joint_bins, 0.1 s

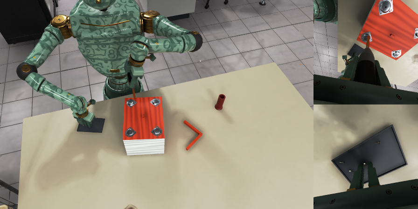R joints 91 33 -115 98 -122 73 -107, 463 -165 15, 0 0 -100, 42 91 0, 11. L joints 110 42 -76 108 143 -110 30, 458 122 365, 7 -29 -95, 97 25 0, 36. Torso joints 295. Base. Camera 1204 206 1219, -58 3 -82, 7 100 -2

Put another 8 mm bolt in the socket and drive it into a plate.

128 128 128 127 129 128 126 26 128 128 128 128 128 128 128 61 128 128 128 128
